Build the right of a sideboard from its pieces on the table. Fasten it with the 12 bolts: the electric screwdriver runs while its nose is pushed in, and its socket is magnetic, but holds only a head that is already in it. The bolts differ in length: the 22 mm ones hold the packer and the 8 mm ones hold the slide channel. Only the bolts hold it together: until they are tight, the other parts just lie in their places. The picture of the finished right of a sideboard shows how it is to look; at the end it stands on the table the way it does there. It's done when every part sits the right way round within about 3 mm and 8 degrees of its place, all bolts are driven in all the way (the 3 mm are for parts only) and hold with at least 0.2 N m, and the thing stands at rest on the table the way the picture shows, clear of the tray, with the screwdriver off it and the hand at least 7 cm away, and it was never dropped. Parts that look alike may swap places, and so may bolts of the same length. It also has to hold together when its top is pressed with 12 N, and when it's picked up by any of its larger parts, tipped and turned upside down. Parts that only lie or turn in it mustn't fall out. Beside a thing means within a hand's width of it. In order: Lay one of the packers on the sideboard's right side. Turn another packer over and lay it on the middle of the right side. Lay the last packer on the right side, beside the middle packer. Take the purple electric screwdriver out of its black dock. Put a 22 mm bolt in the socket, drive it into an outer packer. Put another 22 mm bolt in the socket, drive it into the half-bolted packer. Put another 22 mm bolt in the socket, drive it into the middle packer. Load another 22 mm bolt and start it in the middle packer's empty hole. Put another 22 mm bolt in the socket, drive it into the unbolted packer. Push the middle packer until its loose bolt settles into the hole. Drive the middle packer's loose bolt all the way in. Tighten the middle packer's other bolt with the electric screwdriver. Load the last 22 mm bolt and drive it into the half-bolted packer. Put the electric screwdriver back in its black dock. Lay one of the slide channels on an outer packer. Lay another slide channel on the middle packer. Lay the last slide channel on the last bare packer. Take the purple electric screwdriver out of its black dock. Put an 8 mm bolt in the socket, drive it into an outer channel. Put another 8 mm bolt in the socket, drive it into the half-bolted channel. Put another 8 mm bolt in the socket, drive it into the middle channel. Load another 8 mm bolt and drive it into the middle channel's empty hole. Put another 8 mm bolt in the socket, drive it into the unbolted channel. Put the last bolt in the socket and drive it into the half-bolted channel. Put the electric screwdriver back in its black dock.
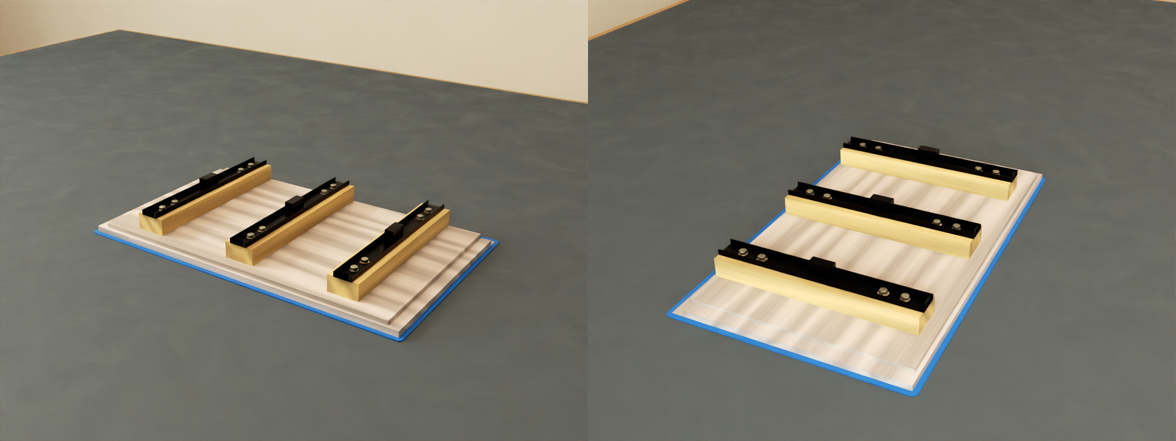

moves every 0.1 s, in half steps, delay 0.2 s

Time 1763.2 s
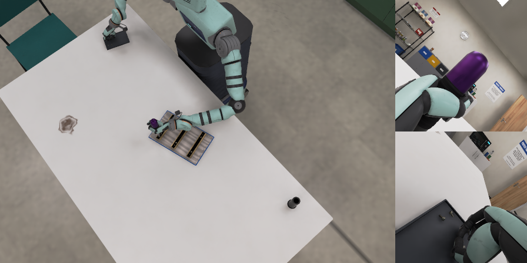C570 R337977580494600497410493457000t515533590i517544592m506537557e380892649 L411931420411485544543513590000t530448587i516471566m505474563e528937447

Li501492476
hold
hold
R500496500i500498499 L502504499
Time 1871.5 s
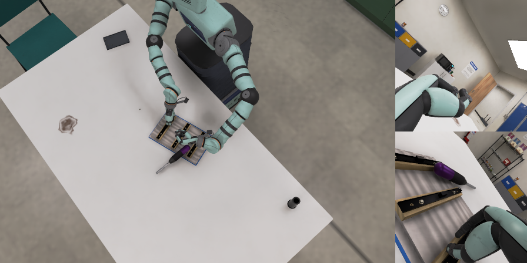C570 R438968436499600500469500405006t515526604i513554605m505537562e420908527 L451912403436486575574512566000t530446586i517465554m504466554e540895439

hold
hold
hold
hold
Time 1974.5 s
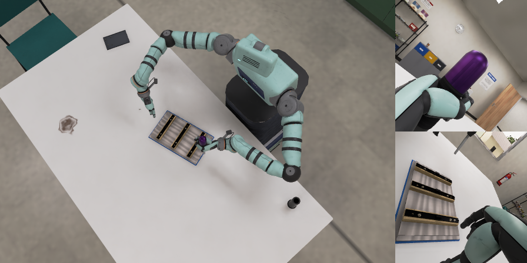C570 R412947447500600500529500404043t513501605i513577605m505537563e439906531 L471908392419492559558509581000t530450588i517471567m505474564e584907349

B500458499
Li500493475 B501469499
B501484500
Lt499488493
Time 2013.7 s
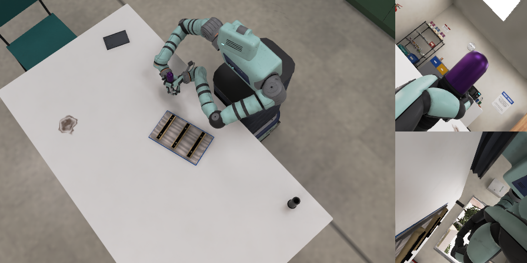C570 R439956471482521404598500482000t515534590i516544591m505537559e458948580 L430911473405483527526509596000t530449588i517471566m504474564e503919419

Li502492476
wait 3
Li501492476
Lm501487481
L505498502
L508500502
L509500500
L506498499
hold
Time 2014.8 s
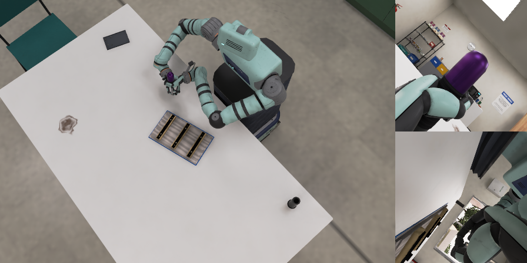C570 R439956471482521404598500482000t515534590i516544591m505537559e458948580 L431912473405483527526509596000t530449588i517471566m505474564e503920419

L503496501m500487481
R503496501
hold
Li500492476
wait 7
Li501492476m499487481
hold
hold
hold
Lm500487482
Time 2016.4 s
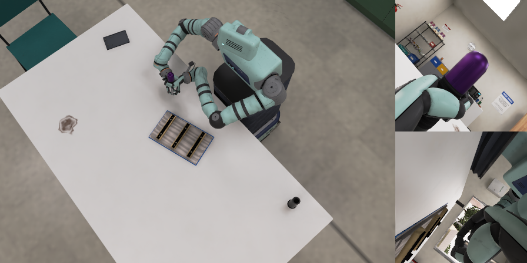C570 R439956471482521404598500482000t515534590i516544591m505537559e458948580 L431912473405483527526509596000t530449588i516471566m505474564e503920419

hold
hold
hold
Lm501487481
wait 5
Li502492476
hold
hold
L504498500
L505502502i501492476
L504502502
hold
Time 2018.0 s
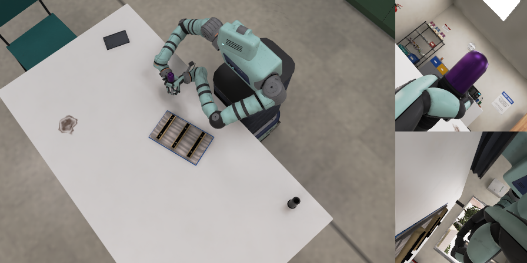C570 R439956471482521404598500482000t515534590i516544591m505537559e458948580 L431912473405483527526509596000t530449588i517471566m505474564e503920419

L503498501
hold
hold
Lm499487481
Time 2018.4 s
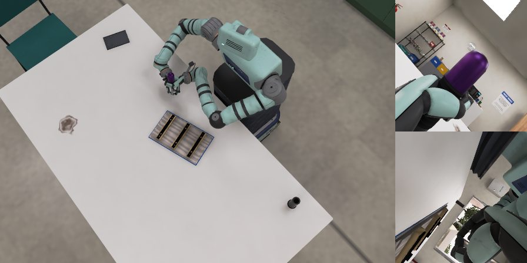C570 R439956471482521404598500482000t515534590i516544591m505537559e458948580 L431913473405483527526509596000t530449588i517471566m505474564e503920420

hold
Li500492476
hold
hold
hold
Li501492475
Li501492476m501487481
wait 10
Lm500487481
hold
hold
hold
hold
hold
hold
hold
hold
Li502492476
hold
Li501492475
Li501492476
hold
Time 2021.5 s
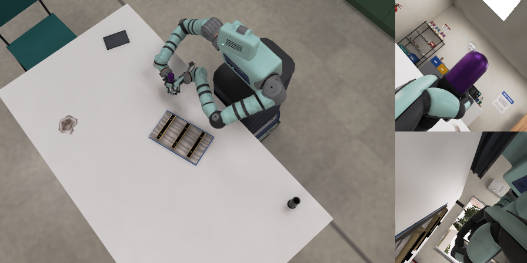C570 R439956471482521404598500482000t515534590i516545591m505537559e458948580 L431913473405483527526509596000t530449588i517471566m504474564e503920420

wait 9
Lm499487481
hold
hold
hold
Lm500487481
hold
hold
Li500492476
Ri500501500
Rt500499500 Lm501487481
Rt500498500i500502500
Rt500497500i500503500
Rt500496500i499503500 Li501492475
Ri499503500m500500501
Rm500500502 Li501492476
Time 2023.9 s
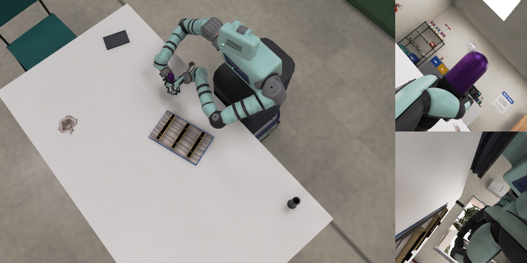C570 R439956471482521404598500482000t515532590i516547591m505537559e458948580 L431913473405483527526509596000t529449588i516471566m505474564e503920420

Ri500502500
Rt500499501m500500502
L504494500m500487481
L504490500e496490498
Rm500500501 L504484500
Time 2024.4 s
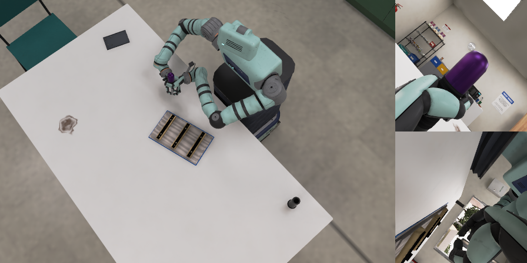C570 R439956471482521404598500482002t514529590i515550591m505537561e458948580 L431913473405483527526509596000t530449588i516471566m505474564e503920420

L504482500
L504480500
L503482498
L503488498
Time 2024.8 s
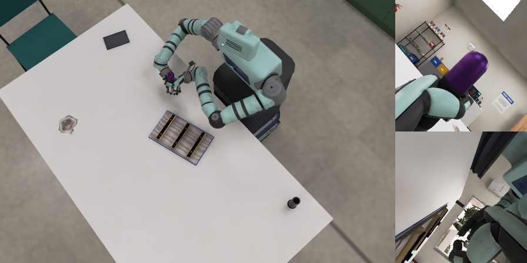C570 R439956471482521404598500482002t514529591i515550591m505537562e458948580 L432911473405483527526509596000t530449588i516471566m505474564e503919419

L503492501
L503494501
hold
hold
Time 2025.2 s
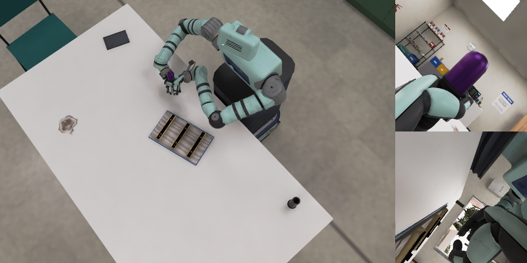C570 R439956471482521404598500482002t514529591i515550591m505537562e458948580 L431909473405483527526509596000t530449588i516471566m505474564e503918419

hold
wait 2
Li502492476
hold
hold
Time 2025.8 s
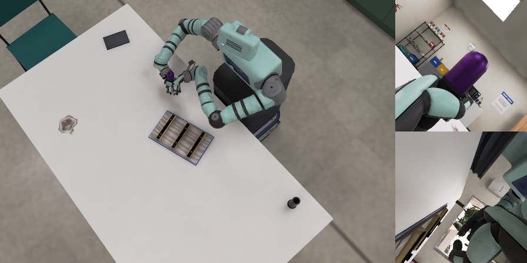C570 R439956471482521404598500482002t514529591i515550591m505537562e458948580 L431909473405483527526509596000t530449588i516471566m505474564e503918419

hold
Li501492476
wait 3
Lm499487481
hold
hold
Lm500487481
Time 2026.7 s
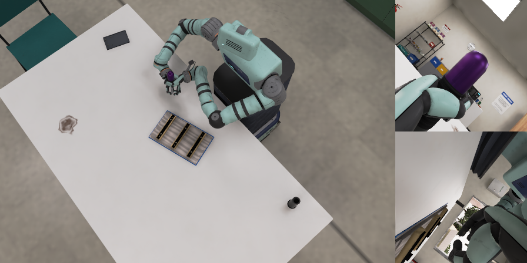C570 R439956471482521404598500482002t514529591i515550591m505537562e458948580 L431909473405483527526509596000t530449588i517471566m504474564e503918419

Li501492476
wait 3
Li500492476
hold
hold
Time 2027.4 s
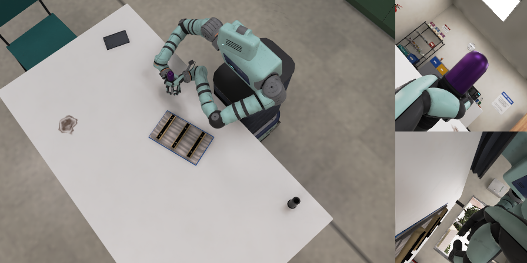C570 R439956471482521404598500482002t514529591i515550591m505537562e458948580 L431909473405483527526509596000t530449588i516471566m504474564e503918419

hold
Lm501487481
Li501492476
hold
Li501492475
hold
Li501492476
hold
Lm500487481
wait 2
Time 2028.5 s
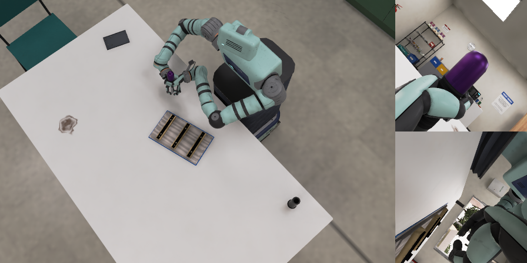C570 R439956471482521404598500482002t514529591i515550591m505537562e458948580 L431909473405483527526509596000t530449588i516471566m505474564e503918419

hold
hold
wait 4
Li501492475
Li501492476
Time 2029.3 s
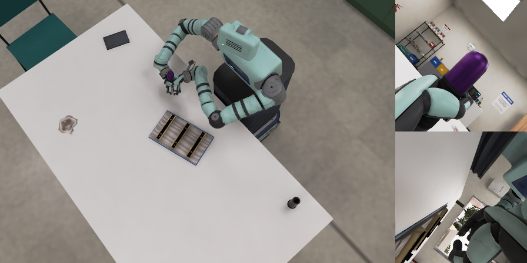C570 R439956471482521404598500482002t514529591i515550591m505537562e458948580 L431909473405483527526509596000t530449588i516471566m505474564e503918419

hold
hold
hold
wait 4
Li501492475
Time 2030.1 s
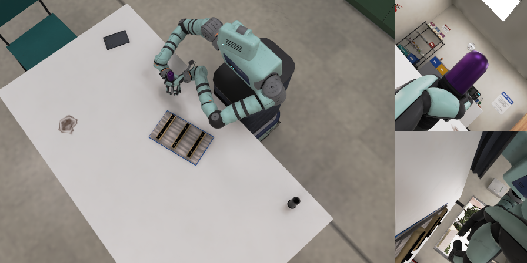C570 R439956471482521404598500482002t514529591i515550591m505537562e458948580 L431909473405483527526509596000t530449588i516471566m505474564e503918419

Li501492476
R504498502 L504494500
R506498515 L504486500
R504494528t500499500 L503484489499504498500
R495488535502506495500 L500496463498516497500m499487481
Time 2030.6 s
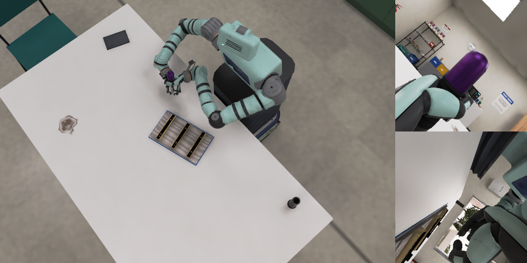C570 R440956472482522404598500482002t514529591i515550591m505537562e459948581 L431908473405483527526509596000t530449588i516471566m505474564e502918419

R476482530506516485500e503474526 L497512437497526495500e540488413
R443472509511528475500 L496524420496530493500
R417466492515538466500 L497532417496532493500m500487481
R407464486515544462500 L495538427498530492500e560488420
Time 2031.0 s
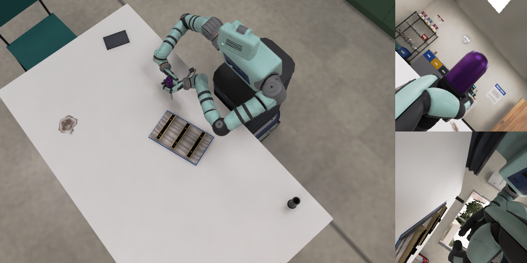C570 R435953478476526407596493473003t514528591i515550591m505537562e461944586 L430910464410486540539510592000t530449588i516471566m504474564e507916408

R405464487515546462500 L496538445498524492500
R407466486516546463500e440428491 L500536468497516495500
R411466484516544463500 L504534486
R408464483515544462500 L506526494m501487482
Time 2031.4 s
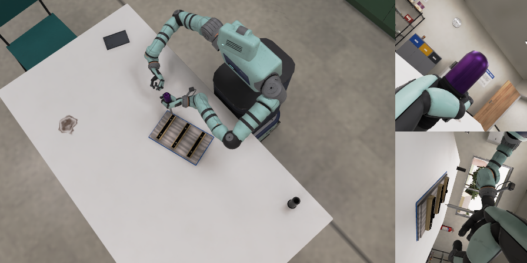C570 R411946475457550425573471438003t514528591i515550591m505537562e447930585 L429920450419490558558508581000t530449588i516471566m504474563e521916390

R409466485516542463500 L505516497
R428470490512534473500
R451476495509526483500e471440477 L503498501
R478486501505514493500
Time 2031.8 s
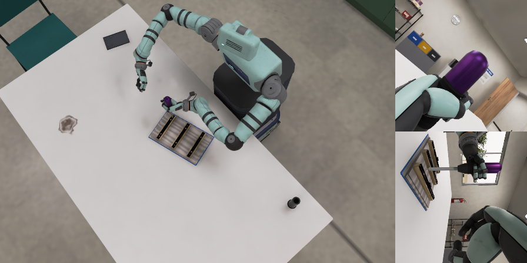C570 R391941472454569445543463417003t514528591i515550591m505537562e435912579 L429925449420491559558508581000t530449588i516471566m505474563e522919390

hold
R503496501
hold
hold
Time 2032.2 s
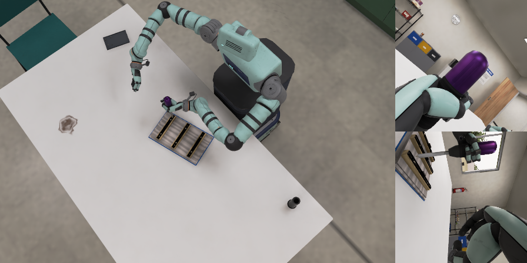C570 R388940473453572449536464414003t514528591i515550591m505537562e434907578 L429925449420491559558509581000t530449588i516471566m505474563e522919390

hold
hold
hold
hold
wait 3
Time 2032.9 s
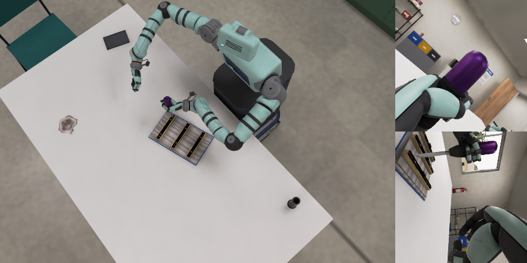C570 R388940473453572449536464414003t514528591i515550591m505537562e434907578 L429925449419491559558508581000t530449588i516471566m505474563e522919390

hold
hold
hold
hold
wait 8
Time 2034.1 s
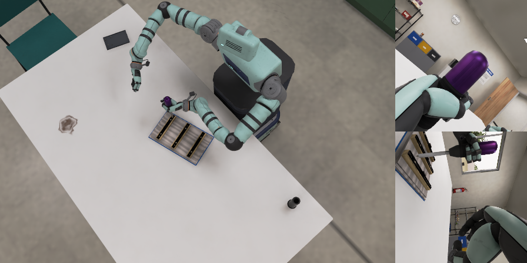C570 R388940473453572449536464414003t514528591i515550591m505537562e434907578 L429925449419491559558508581000t530449588i516471566m505474563e522919390

hold
hold
hold
hold
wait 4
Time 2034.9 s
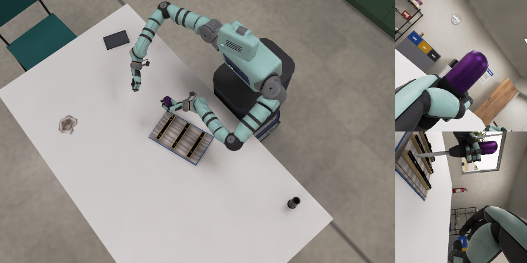C570 R388940473453572449536464414003t514528591i515550591m505537562e434907578 L429925449420491559558508581000t530449588i516471566m505474563e522919390

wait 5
Lm501487483
hold
hold
hold
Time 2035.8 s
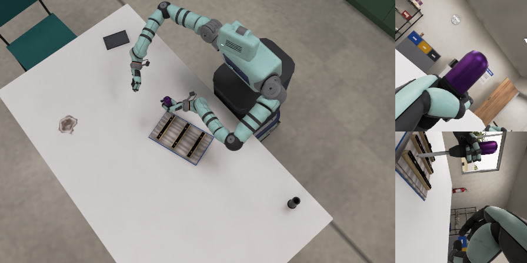C570 R388940473453572449536464414003t514528591i515550591m505537562e434907578 L429925449419491559558508581000t530449588i516471566m505474564e522919390

hold
Lm500487482
hold
hold
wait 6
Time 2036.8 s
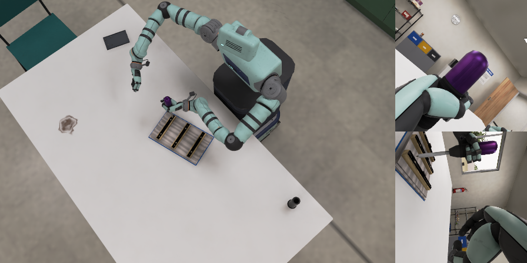C570 R388940473453572449536464414003t514528591i515550591m505537562e434907578 L429925449419491559558508581000t530449588i516471566m505474564e522919390

hold
hold
hold
hold
hold
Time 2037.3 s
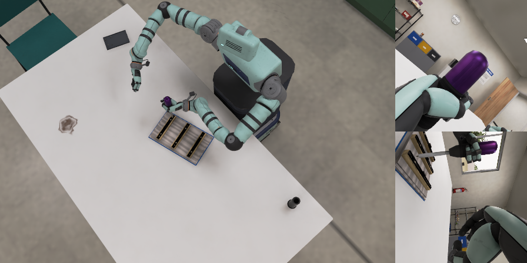C570 R388940473453572449536464414003t514528591i515550591m505537562e434907578 L429925449420491559558508581000t530449588i516471566m505474564e522919390

hold
hold
hold
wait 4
Lm500487482
